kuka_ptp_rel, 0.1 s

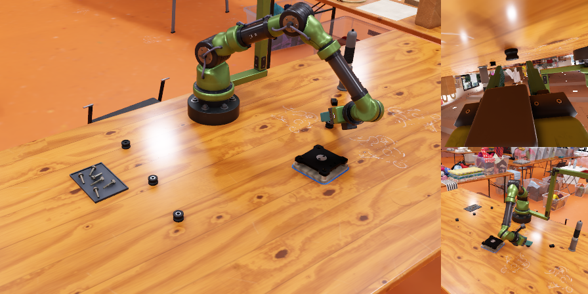R joints -19 55 5 83 -6 111 -8, 289 243 44, -80 27 -53, -32 -95 0, 46. Camera 1199 -852 815, -68 50 -54, 59 81 1

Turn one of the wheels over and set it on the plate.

PTP_REL {A1 -0.05, A2 0.25, A3 0.04, A4 -0.35, A5 -0.24, A6 0.29, A7 0.00}
GRIP(47.1)
